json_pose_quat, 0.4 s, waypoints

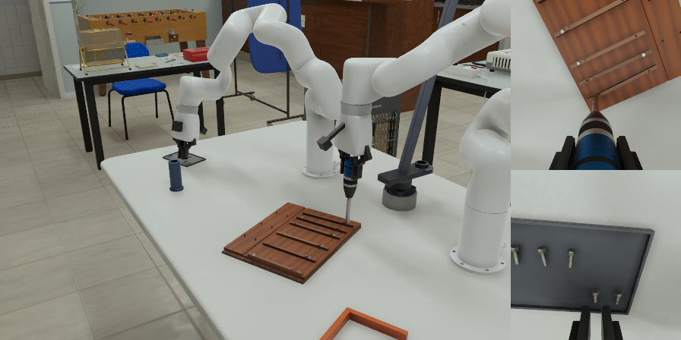R 438 -674 46, 23 9 -97, -39 92 0, 10. L 233 47 190, 2 -1 -100, 0 -100 1, 37. Camera 1018 978 688, -44 -81 -39, -88 48 -3
{"right": {"position": [0.438, -0.674, 0.046], "rotation": [0.122, -0.199, 0.972, 0.023], "gripper": 0.010}, "left": {"position": [0.233, 0.047, 0.190], "rotation": [0.003, 1.000, 0.000, 0.012], "gripper": 0.037}}

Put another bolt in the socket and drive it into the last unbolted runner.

{"right": {"position": [0.440, -0.675, 0.042], "rotation": [0.121, -0.205, 0.971, 0.024]}, "left": {"position": [0.231, 0.048, 0.184], "rotation": [-0.004, 1.000, 0.000, 0.003], "gripper": 0.027}}
